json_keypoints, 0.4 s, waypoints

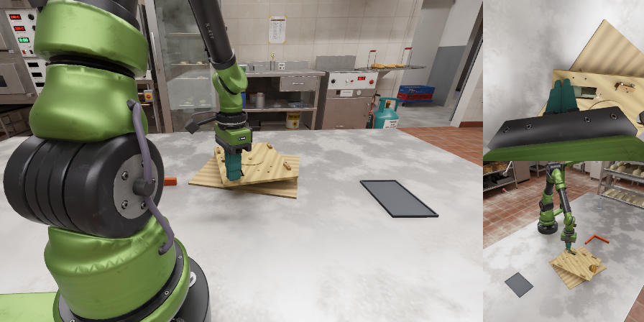R 314 -115 50, 0 0 -100, 90 44 0, 5. Camera -174 -122 314, 90 -2 -43, -3 -100 -1
{"arm": {"points": [313.5, -114.7, 169.6, 302.6, -120.1, 49.6, 324.9, -109.3, 49.6]}}

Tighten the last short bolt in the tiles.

{"arm": {"points": [315.2, -113.4, 168.6, 302.5, -115.9, 48.6, 327.3, -109.9, 48.5]}}
